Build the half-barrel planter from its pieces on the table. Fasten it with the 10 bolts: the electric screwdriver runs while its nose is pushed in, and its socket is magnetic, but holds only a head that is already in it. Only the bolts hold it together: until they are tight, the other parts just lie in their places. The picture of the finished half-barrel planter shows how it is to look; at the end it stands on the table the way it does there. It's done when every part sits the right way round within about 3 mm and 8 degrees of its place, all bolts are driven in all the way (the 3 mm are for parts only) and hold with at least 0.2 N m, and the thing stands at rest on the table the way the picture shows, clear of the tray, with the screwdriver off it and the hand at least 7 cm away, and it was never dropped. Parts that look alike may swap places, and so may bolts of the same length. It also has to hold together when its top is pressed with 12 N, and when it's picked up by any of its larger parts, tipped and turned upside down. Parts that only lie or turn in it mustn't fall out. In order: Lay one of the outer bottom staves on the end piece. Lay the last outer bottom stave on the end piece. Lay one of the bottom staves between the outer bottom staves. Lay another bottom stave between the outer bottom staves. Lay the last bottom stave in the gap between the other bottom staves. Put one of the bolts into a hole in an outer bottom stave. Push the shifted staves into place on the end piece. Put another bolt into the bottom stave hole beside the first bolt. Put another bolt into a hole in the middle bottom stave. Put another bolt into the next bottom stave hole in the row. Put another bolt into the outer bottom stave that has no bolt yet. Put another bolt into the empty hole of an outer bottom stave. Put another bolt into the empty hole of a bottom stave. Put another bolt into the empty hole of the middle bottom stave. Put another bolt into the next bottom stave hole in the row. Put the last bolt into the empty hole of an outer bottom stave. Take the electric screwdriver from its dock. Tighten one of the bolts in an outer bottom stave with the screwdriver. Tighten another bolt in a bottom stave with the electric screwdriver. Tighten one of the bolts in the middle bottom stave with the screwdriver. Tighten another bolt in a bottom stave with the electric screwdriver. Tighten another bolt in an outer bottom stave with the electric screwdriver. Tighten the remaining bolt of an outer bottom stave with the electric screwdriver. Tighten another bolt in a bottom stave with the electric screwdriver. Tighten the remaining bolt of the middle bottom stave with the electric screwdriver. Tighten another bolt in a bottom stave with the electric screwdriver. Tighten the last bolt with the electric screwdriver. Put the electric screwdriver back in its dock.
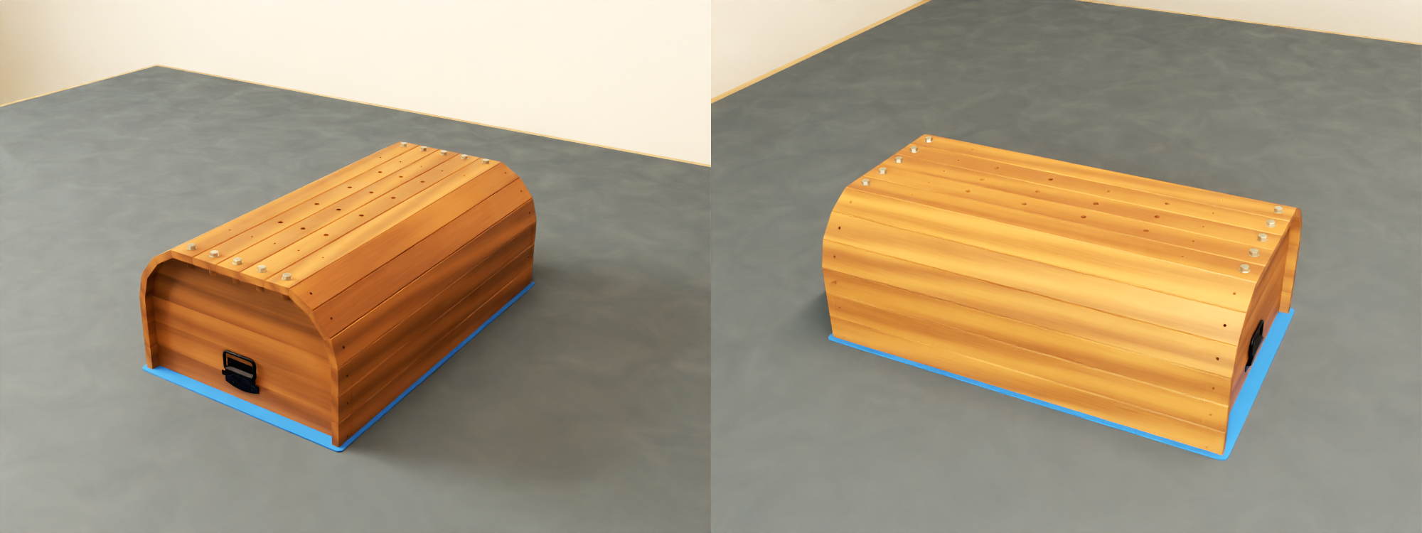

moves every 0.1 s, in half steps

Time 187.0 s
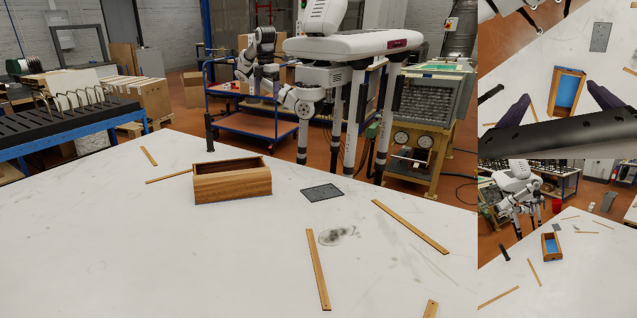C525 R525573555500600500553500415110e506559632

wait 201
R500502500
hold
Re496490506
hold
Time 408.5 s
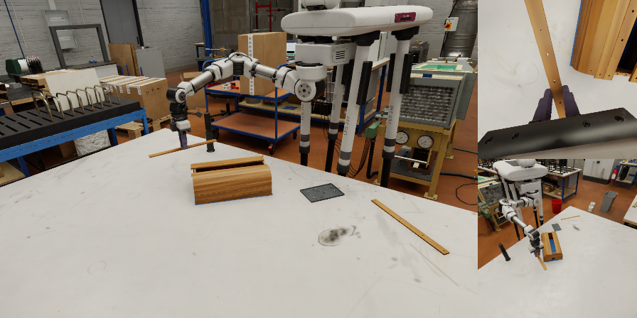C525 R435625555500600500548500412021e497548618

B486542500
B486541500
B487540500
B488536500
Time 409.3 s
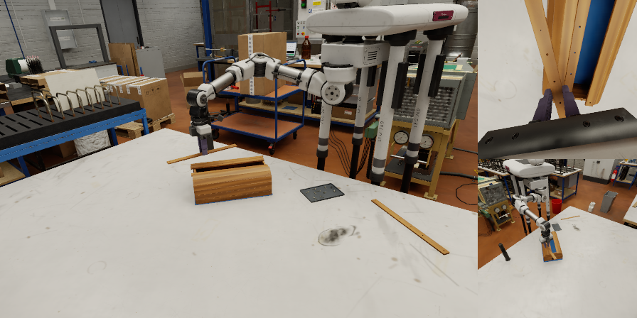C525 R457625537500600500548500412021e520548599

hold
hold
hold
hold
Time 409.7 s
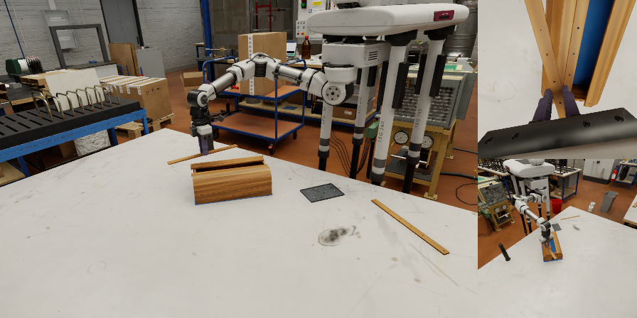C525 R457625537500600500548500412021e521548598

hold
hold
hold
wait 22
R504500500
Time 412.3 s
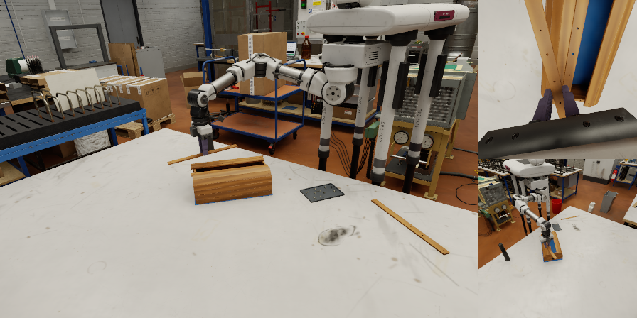C525 R457625537500600500548500412021e521548598

R517500498500502500500
R536502496500506500500
R561502493500510500500
R581504492500516500500
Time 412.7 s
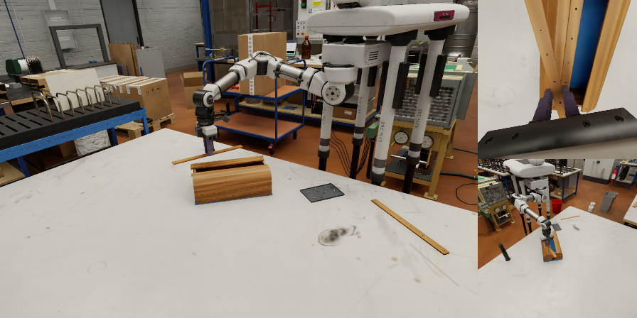C525 R464626536500600500545500410021e523546601

R596506491499522498500e530490539
R605506491499526498500e530502543
R605506491499526498500
R602506490500524500500e529490528
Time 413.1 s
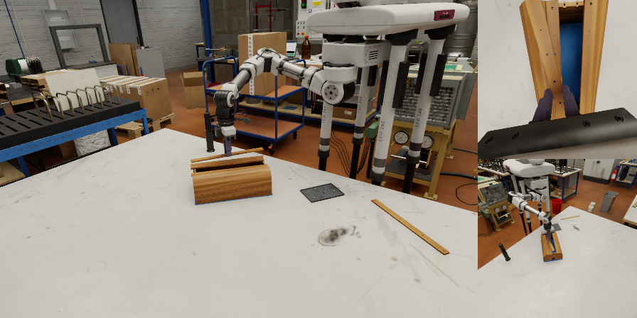C525 R485627534499600500529500404021e530544609

R591506491501520497500e522510527
R577504494501516497500e517518525
R556502495499510498500
R540502496500506500500
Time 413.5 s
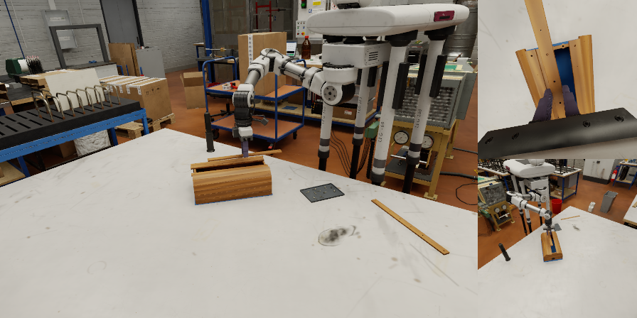C525 R501628532500600500517500401021e534545614

R525502497500504500500
R514502497
R506500499
R504500500
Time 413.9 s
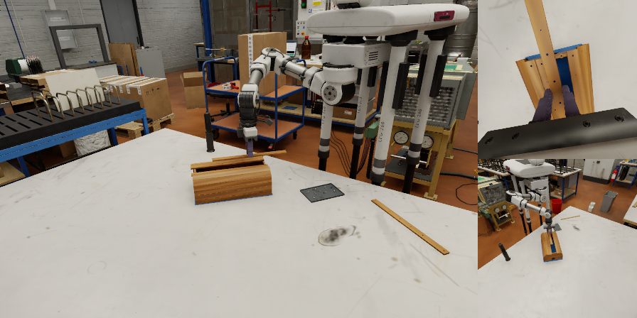C525 R505628532500600500515500401021e534544614

hold
hold
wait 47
R497500499
R483502493
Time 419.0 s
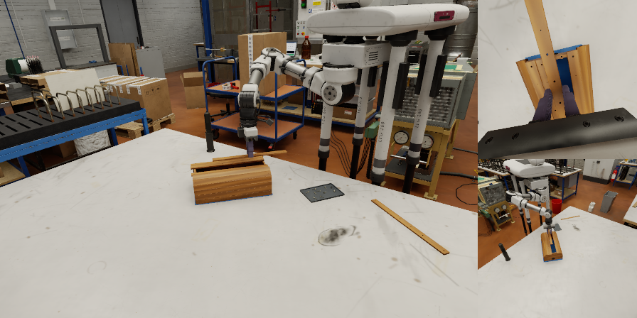C525 R505628532500600500515500401021e534544614

R463506487
R436512478
R419516470
R421516470
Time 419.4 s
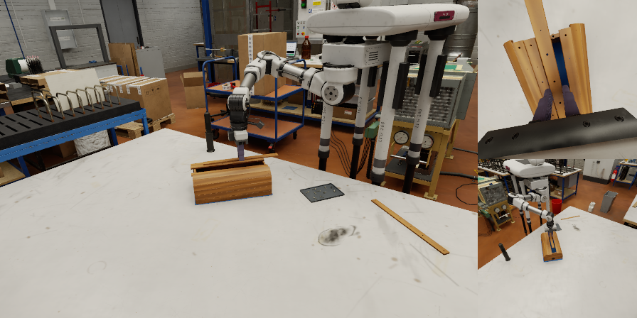C525 R493630528501600500515500401021e528548608

R435514476
R457514485
R477516493
R492516497
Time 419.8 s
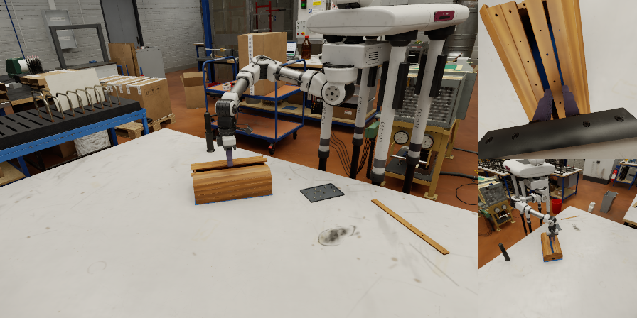C525 R484633524500600500515500401021e523551603

R497514499
R500510500
R500506500
R500504500
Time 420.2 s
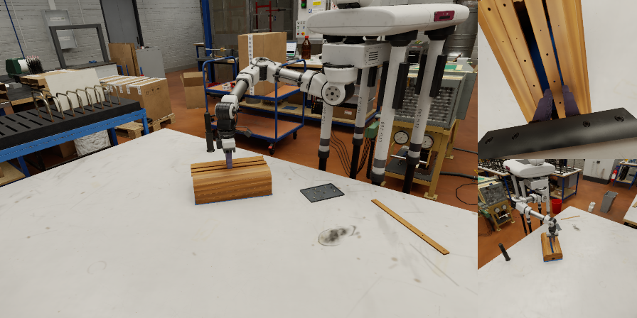C525 R483636524500600500515500401021e522553602

hold
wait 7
R501500497
R501498497
R500498496
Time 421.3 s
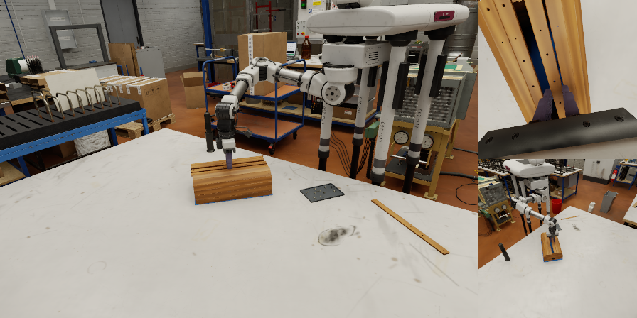C525 R483636524500600500515500401021e522553602

R500498496
hold
R501500497
hold
R501500497500500500500
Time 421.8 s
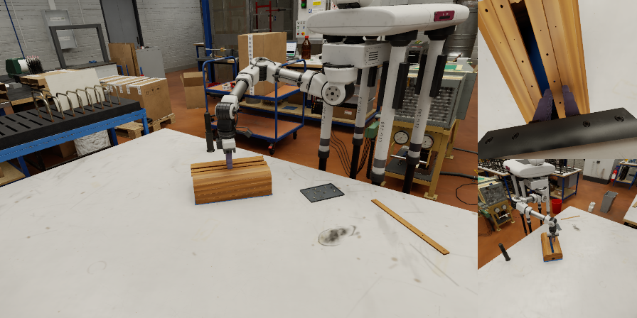C525 R483636523500600500515500401021e522553602

hold
R500500496
hold
R500500500
hold
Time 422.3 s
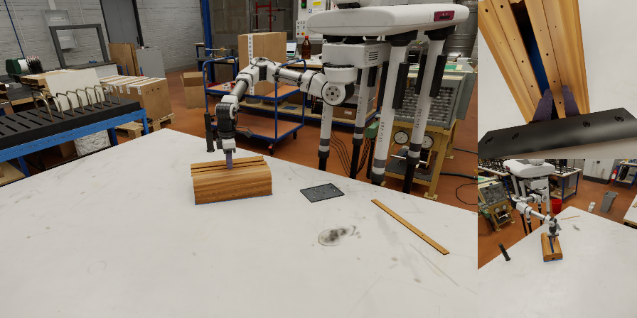C525 R483636523500600500515500401021e522552601

hold
hold
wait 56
R500500500500500500514
R500500500500500500505
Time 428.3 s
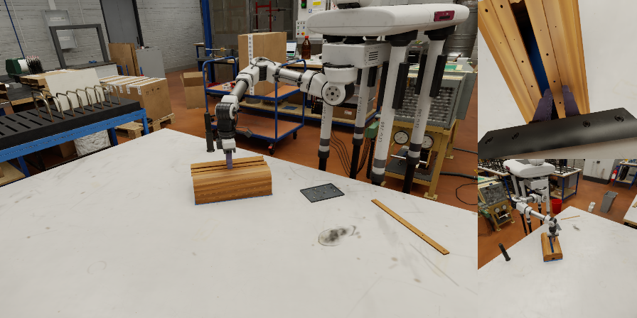C525 R483636523500600500515500401023e522553602

hold
hold
hold
hold
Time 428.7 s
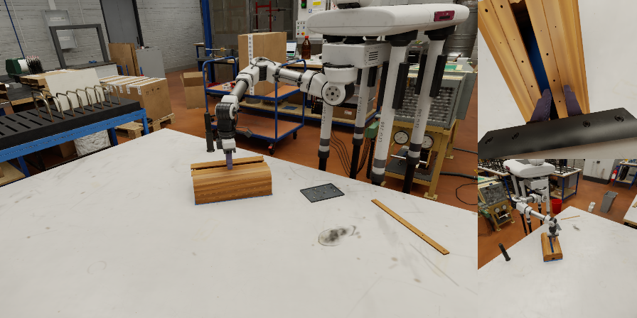C525 R483635523500600500515500401026e522553602

R500496500
R502480499
R507466497500502500532
R519464489503506501500
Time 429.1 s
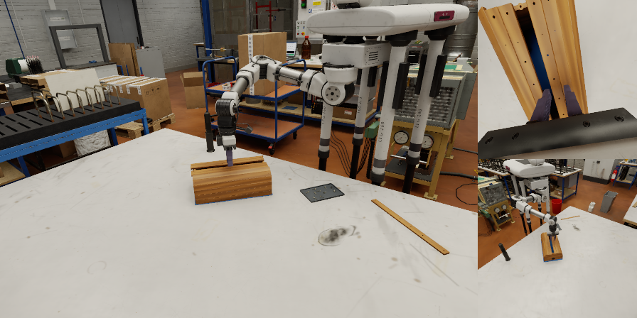C525 R484631523500600500514500401026e522551602

R535470476503510501500
R559476462505514502500
R580482450508520503500
R593492444508522503500e483478455
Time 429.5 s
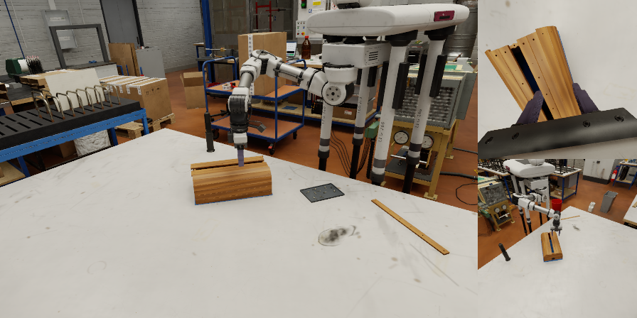C525 R497626514498600505502505400058e522544597

R595500443508524503500e474506455
R595504443509524505500
R595504443507524505500
R596508442507524505500
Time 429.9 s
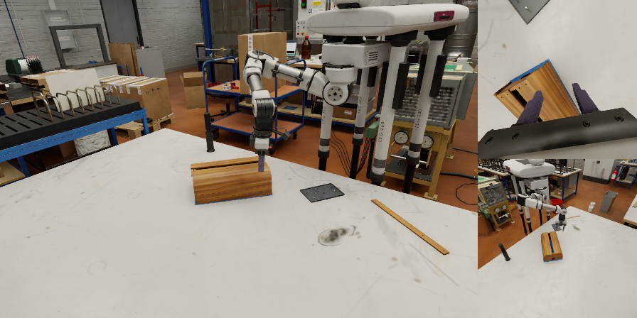C525 R517627502496599511485510402058e516543585

R595510440507524505500
R594510441507524505500
R594510441507524505500
R595512443507524505500
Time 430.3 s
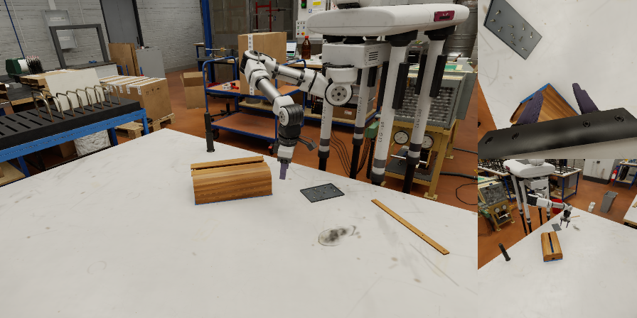C525 R536629490493598517468514406058e511541564

R595512443507524505500
R595512443507524505500
R594514441506524508500
R595516440506524508500
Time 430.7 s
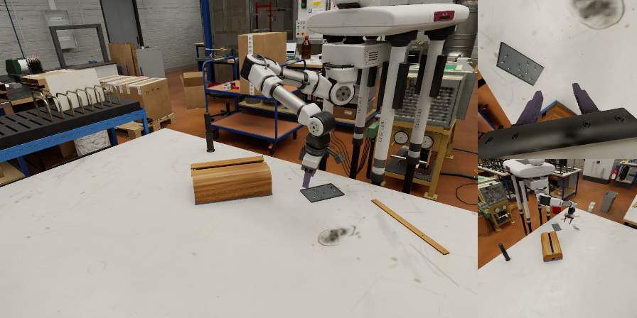C525 R556632478492597524452517414058e512542538

R596518442506524508500
R596518442506524508500
R595518445506522508500
R595518443504522509500
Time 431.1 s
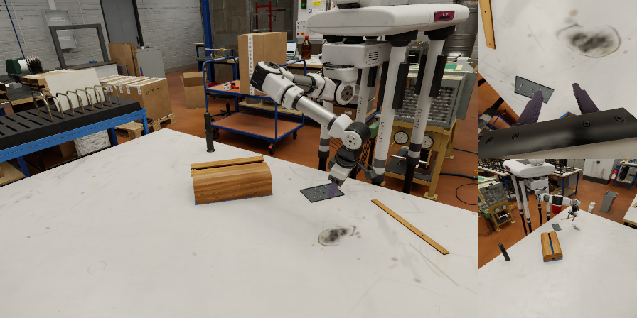C525 R575636467490595530438517424058e520546512

R593520444504522509500
R593520444505522511500
R593522444505522511500
R593522444505522511500
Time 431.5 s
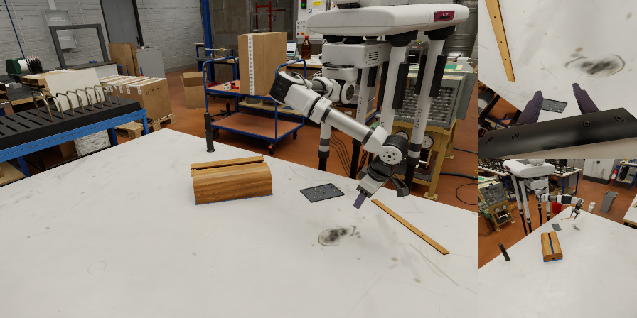C525 R594641455488593536425515436058e535552490

R595524443505522511500
R595526443505522511500
R593528444505520511500
R591528445503520512500
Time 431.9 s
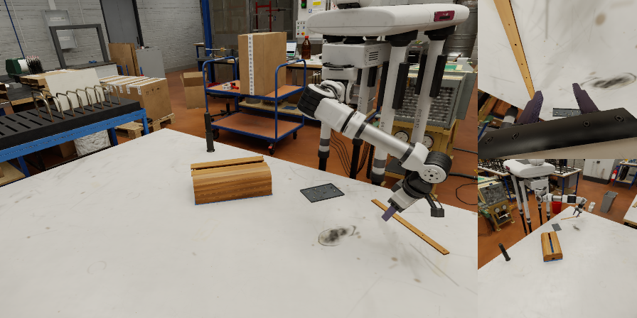C525 R614646443486590542415511449058e554559475

R589530446503520512500
R589534446503520512500e614538456
R586536447503520512500
R577536453503518512500
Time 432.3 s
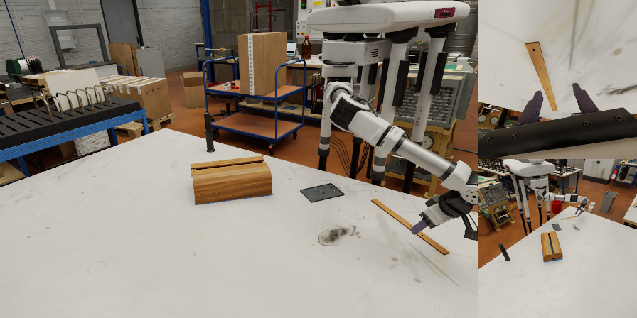C525 R632653432485587547408504462058e577568465

R564538462503514510500
R548530470501510506500
R532522478500506504500
R520514486499504503500
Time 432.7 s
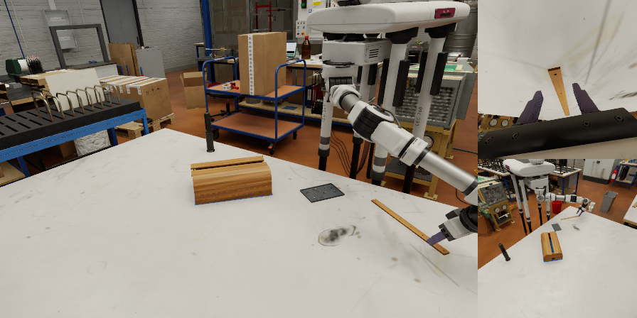C525 R641658427484585549405500468058e595576464

R512510492
R505504496
R503502496
hold
